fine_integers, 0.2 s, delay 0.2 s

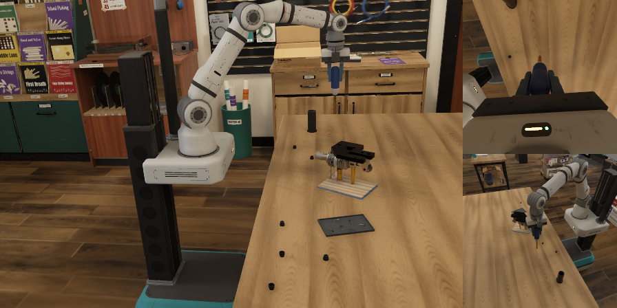R 588 301 303, 0 0 -100, 100 -1 0, 34. Base. Camera 529 -1617 758, -19 91 -38, 98 18 -7
58800,30099,30287,-22315,-22098,-53,3351,0,0,0

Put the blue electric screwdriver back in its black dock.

55156,39734,29972,-22307,-22090,-100,36,0,0,-1
